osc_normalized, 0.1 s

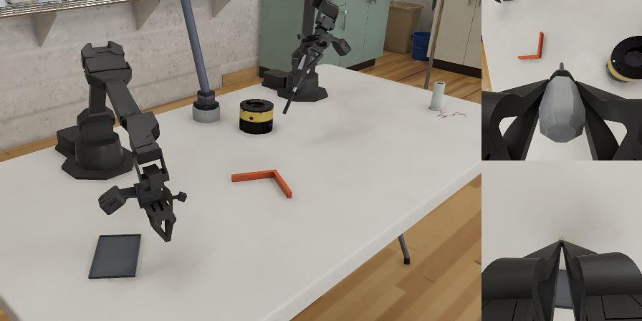R 556 -603 56, 10 9 -99, 90 -43 5, 2. L 359 83 244, 3 -57 -82, -84 43 -34, 33. Camera 1310 -1138 703, -63 63 -45, 70 71 2

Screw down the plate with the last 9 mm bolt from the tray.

[0.035, 0.121, 0.003, 0.030, -0.018, 0.031, 1.00, 0.000, 0.000, 0.000, 0.000, 0.000, 0.000, 0.13]
